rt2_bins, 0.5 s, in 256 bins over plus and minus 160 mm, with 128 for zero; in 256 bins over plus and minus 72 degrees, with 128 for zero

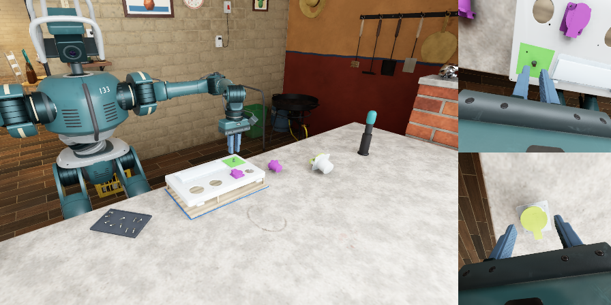R 464 -358 91, 0 0 -100, 95 30 0, 65. L 437 414 111, 1 -3 -100, -1 -100 3, 18. Base. Camera 1171 -115 530, -74 51 -43, 57 82 -1

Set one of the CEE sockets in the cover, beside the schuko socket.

0 128 130 107 128 128 128 103 128 128 128 128 128 128 213 128 128 128
